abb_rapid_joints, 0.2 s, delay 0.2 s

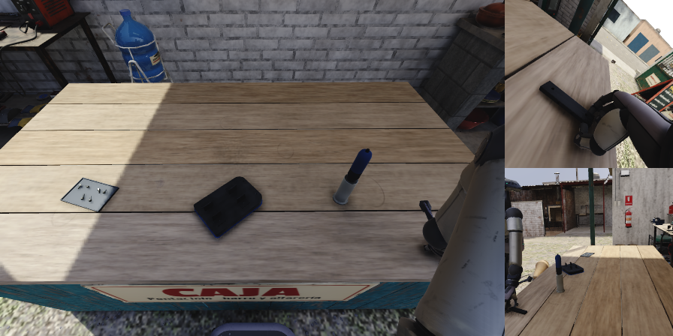R joints 127 26 -33 111 59 21 12, 336 -509 -2, 20 -6 -98, -27 -96 0, 8, tips 15 24 90, 15 53 92, 6 37 57, -8 35 51. Torso joints 698. Base. Head 0 50. Camera 128 -2 606, 64 0 -77, 0 -100 0
MoveAbsJ [127.3,25.9,-33.1,110.7,59.1,21.1,11.6], vmax, fine, tool0;
g_MoveTo 8.1;
Set_thumb [14.6,24.1,90.5];
Set_index [14.7,53.0,91.8];
Set_middle [5.7,36.7,57.4];
Set_ring [-8.4,34.8,51.2];
Set_torso [697.7];
Set_base [0.0,0.0,0.0];
Set_head [0.0,49.9];

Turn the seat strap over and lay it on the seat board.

g_MoveTo 18.9;
Set_thumb [13.5,15.9,91.4];
Set_index [13.7,61.3,91.7];
Set_middle [5.7,36.7,58.4];
Set_ring [-8.4,34.8,52.2];
Set_base [0.0,0.1,0.0];
